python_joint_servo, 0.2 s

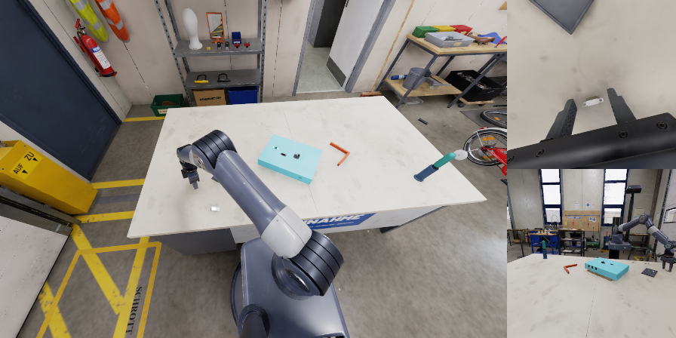R joints -39 76 48 9 54 -77, 519 414 22, -5 12 -99, -94 -35 1, 51. Torso joints 545. Base. Head -6 54. Camera 14 148 801, 58 -6 -81, -10 -99 0
arm.servo_j([-0.688, 1.324, 0.844, 0.159, 0.934, -1.338])
arm.gripper.move(0.051)
torso.move(0.545)
base.move(0.000, 0.000, 0.000)
head.move(-0.103, 0.941)

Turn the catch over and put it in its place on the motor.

arm.servo_j([-0.688, 1.331, 0.842, 0.159, 0.929, -1.339])
